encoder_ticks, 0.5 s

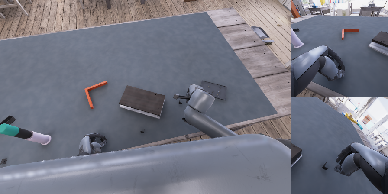R joints -18 45 -33 124 -12 -71 79, 400 -273 56, 0 0 -100, 87 -48 0, 10, tips 17 34 124, 25 60 124, 6 60 124, -13 40 67. L joints -42 54 -44 121 -55 -42 145, 252 190 17, 28 -46 -85, -75 -65 10, 7, tips 16 -29 124, 25 -61 125, 6 -44 66, -13 -41 59. Torso joints 718. Base. Camera 112 -8 693, 45 -6 -89, -12 -99 0
1840,2557,1667,3457,1906,1238,2946,10,17,34,124,25,60,124,6,60,124,-13,40,67,1567,2658,1544,3424,1423,1571,3703,7,16,-29,124,25,-61,125,6,-44,66,-13,-41,59,718,0,0,2048

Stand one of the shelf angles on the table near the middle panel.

1840,2557,1667,3458,1906,1237,2946,10,17,34,123,25,60,125,6,60,125,-13,40,67,1652,2646,1459,3502,1570,1345,3380,0,18,-35,122,25,-54,123,6,-45,65,-13,-42,58,718,0,0,2048
